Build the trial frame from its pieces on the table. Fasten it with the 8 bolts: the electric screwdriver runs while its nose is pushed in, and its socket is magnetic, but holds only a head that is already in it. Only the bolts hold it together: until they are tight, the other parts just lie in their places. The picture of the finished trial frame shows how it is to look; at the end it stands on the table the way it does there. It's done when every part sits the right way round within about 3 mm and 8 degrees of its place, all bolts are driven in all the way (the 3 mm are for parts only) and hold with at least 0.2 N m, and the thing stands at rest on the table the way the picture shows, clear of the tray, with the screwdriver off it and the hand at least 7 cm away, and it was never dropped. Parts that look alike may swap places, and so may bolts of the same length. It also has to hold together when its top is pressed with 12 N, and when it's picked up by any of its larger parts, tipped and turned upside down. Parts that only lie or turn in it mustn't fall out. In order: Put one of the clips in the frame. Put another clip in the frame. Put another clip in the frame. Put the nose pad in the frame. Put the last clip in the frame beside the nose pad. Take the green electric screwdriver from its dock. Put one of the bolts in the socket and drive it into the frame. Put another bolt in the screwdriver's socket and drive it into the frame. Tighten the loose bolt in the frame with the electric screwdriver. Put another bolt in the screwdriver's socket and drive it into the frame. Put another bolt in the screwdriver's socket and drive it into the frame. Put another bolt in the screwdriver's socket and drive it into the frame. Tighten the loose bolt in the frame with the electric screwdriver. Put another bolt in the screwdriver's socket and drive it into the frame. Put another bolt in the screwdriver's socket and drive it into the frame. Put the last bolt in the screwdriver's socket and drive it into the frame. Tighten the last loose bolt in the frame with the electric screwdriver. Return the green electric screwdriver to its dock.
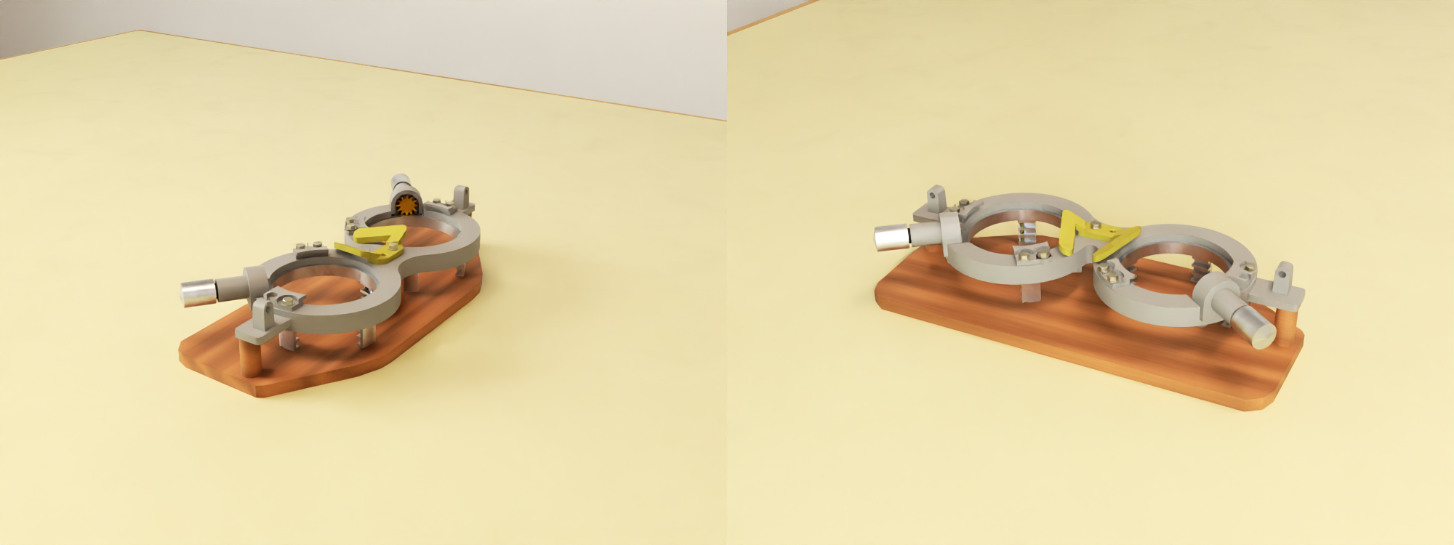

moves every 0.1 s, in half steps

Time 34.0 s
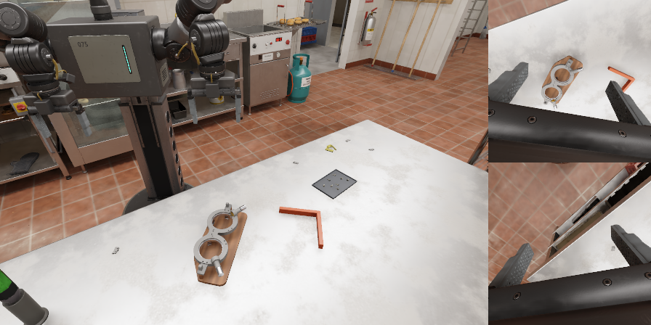C536 R369594417500600500600500505110e310513425 L480584418501600500600499505110e498492476

R534498505500492500500e531476513 L533500535500492500500 B500500534
R535496508500492500500e537456527 L534498538500492502500 B500500542
R532498505500492500500e536456530 L529498535500492500500 B500500550
R528500503500492500500e534466527 L524500533500492500500 B500500557
R526500504500492500500e530472523 L520500529500492500500 B500500563
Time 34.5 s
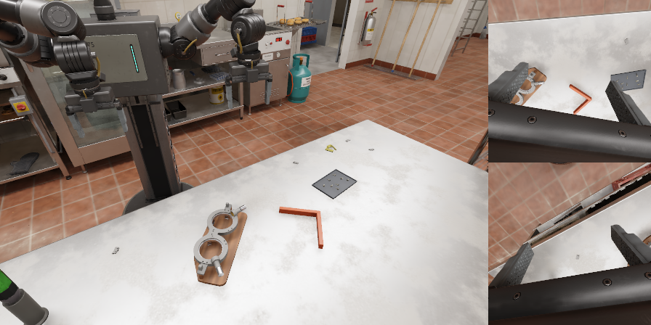C536 R393594420500600500596500526110e337504423 L502583444500600500597500526110e511494508

R523500506500494500500e525478521 L517500530500494500500 B500500568
R520498509498496499500e520484521 L513500530500496500500 B500500573
R516498508498496499500e514488518 L509498525500496500500 B500500576
R514498508501496498500 L505498522501496498500 B500500580
R509500505500496500500e510492512 L503498515501496498500 B500500580
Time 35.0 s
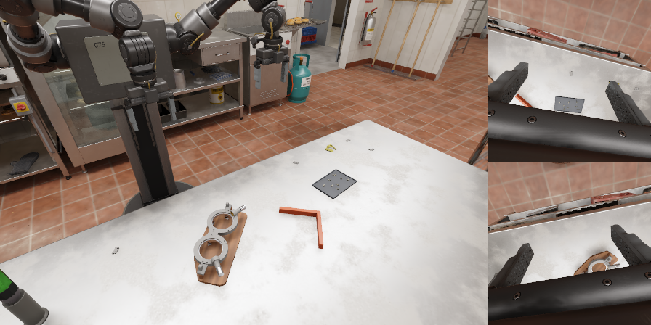C536 R431593435500600500581500558110e373500424 L525583496500600500581500558110e512496555

R505500503 L501500510 B500500581
B500500578
R497500500 L498498499 B500500578
R494500497 L497498494 B500500574
R493500493501502499500 L497498489500502500500 B500500571
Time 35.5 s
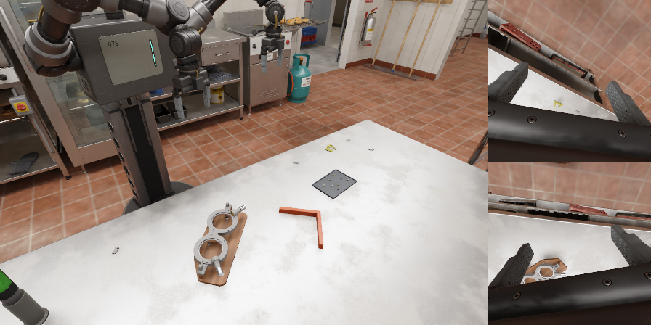C536 R458594458500600499559501581110e405500431 L528584545500600500560500580110e499496597

R491500489502504499500e493508483 L500498482500504500500 B500500565
R489500486500504500500e494512477 L501500476500504500500 B500500559
R487500482500506500500e496514473 L504500470500506500500 B500500552
R486500478500506500500e495518467 L507498467500506500500 B500500544
R486500476500506500500e496524463 L508500463500506500500 B500500536
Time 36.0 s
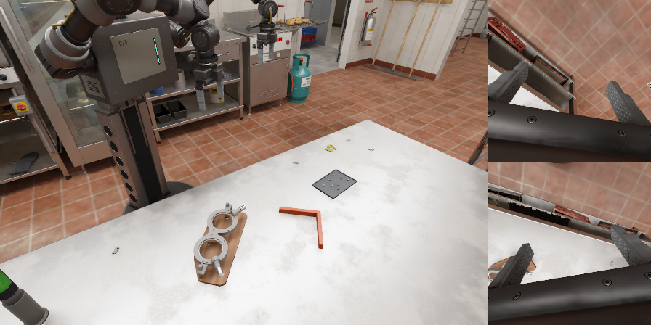C536 R469593475500600500545500590110e425503434 L523584572500600500545500589110e484494617

R486500474500508500500e498528460 L509498458500506500500 B500500527
R483500473500508500500e498530458 L509498457500508500500 B500500518
R483500470500508500500e496528460 L511500454500508500500 B500500508
R483500470500508500500 L510500455500508500500 B504500502
R486500476500506500500e495514471 L507498463500508500500 B514500499
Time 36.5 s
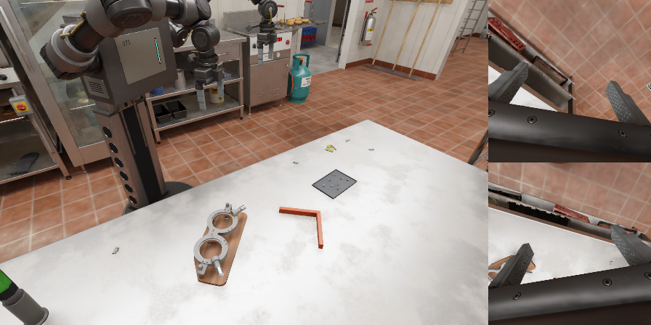C536 R469593473501600500546500589110e431509427 L524583570500600500546500589110e484493614

R492502484501504502500 L508500474 B526500499
R501506488e503520488 L510506484500502500500 B537500499
L510506493 B547500499
B555500500
B561500500
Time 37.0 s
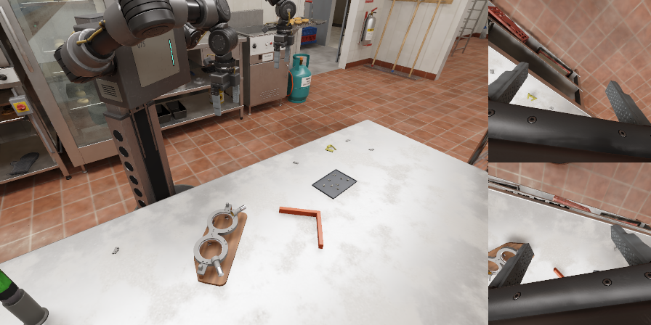C536 R487593460500600500548500588110e450513413 L544583555500600500548500588110e504492600

R502500499 B563500500
L500500500 B564500500
B562500500
B556500500
B549500500
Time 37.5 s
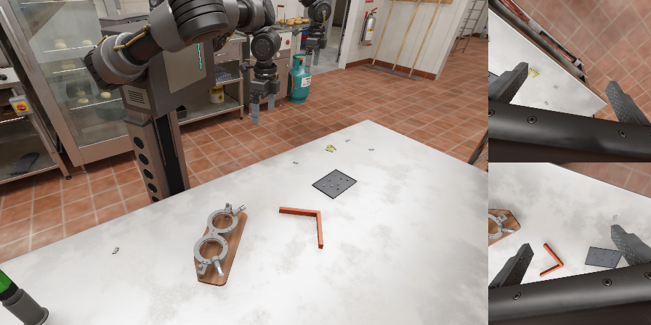C536 R517594444499600500548500588110e479513397 L574584539500600500548500588110e534492584

B541500500
B530500499
B517500500
hold
hold
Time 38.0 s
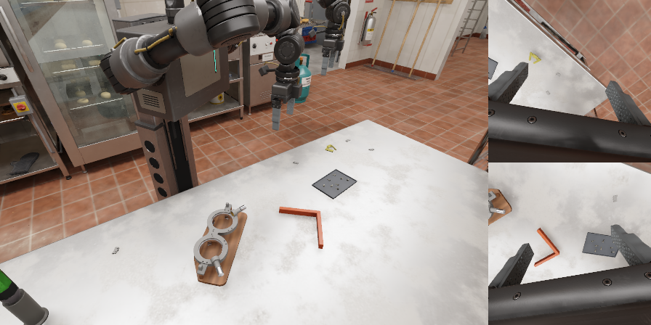C536 R529594437499600501548500588110e491513390 L587584532499600501548500588110e546492577

hold
hold
hold
hold
hold
